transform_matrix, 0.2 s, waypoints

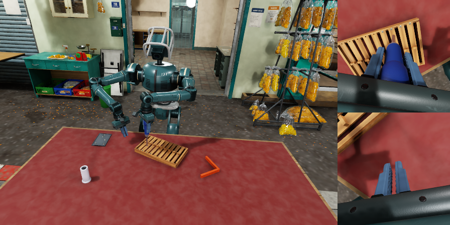R 482 -119 837, 7 30 -95, 81 -57 -12, 8. L 556 61 959, 1 -1 -100, -71 -71 0, 36. Base. Camera 1544 399 1625, -87 -18 -47, -22 98 3
right matrix: 0.579 0.813 0.066 0.482 0.766 -0.569 0.298 -0.119 0.280 -0.122 -0.952 0.837; gripper: 0.008
left matrix: 0.709 -0.705 0.009 0.556 -0.705 -0.709 -0.009 0.061 0.013 0.000 -1.000 0.959; gripper: 0.036
base: 0.000 0.000 0.000

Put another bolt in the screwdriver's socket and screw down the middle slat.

right matrix: 0.637 0.771 -0.016 0.480 0.765 -0.629 0.138 -0.175 0.097 -0.100 -0.990 0.837; gripper: 0.009
left matrix: 0.495 -0.869 0.007 0.532 -0.869 -0.495 -0.011 0.022 0.013 0.000 -1.000 0.963; gripper: 0.000
